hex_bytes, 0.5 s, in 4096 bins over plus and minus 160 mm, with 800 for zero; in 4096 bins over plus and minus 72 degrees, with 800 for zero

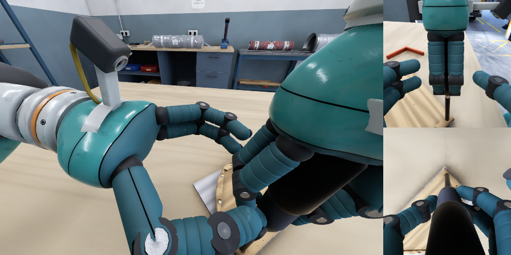R 88 144 57, -7 100 -5, -98 -6 21, 19, tips 0 -18 144, 12 19 146, -12 17 146. L 43 96 69, 96 18 -20, -21 0 -98, 61, tips 0 39 139, 12 -39 140, -12 -39 140. Base. Head 12 36. Camera 298, 0 59 81, 100 0 0

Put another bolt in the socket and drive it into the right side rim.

800800800800800800F768007D581C80081B81480082C815814801A758048F47F69D880079479380084A79D800856797800800800800800
